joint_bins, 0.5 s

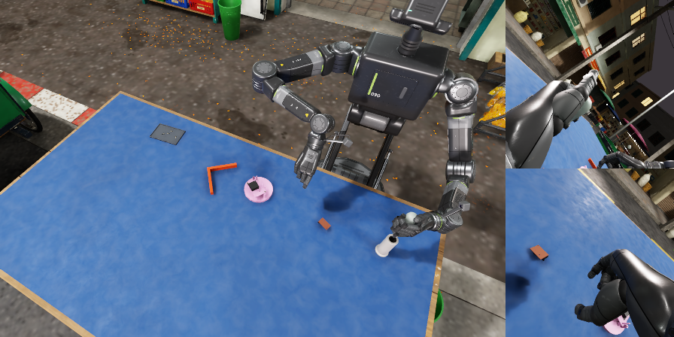R joints 92 47 -93 118 50 -76 77, 493 -156 143, 0 0 -100, 100 -1 0, 32, tips 15 14 124, 15 79 125, 6 43 74, -10 40 66, -21 39 59. L joints 26 28 -14 88 135 -41 -1, 544 140 234, -4 -97 25, -98 -1 -18, 0, tips 65 -95 79, 22 -57 91, 5 -53 87, -12 -49 83, -30 -57 83. Torso joints 252. Base. Camera 1133 -58 1065, -52 -27 -81, -45 89 -1

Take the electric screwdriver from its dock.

128 128 128 128 128 128 128 85 128 128 128 128 128 128 128 128 128 128 128 128 128 128 128 165 161 98 150 116 166 190 0 128 128 128 128 129 126 128 130 127 128 130 127 128 129 127 128 128 128 128
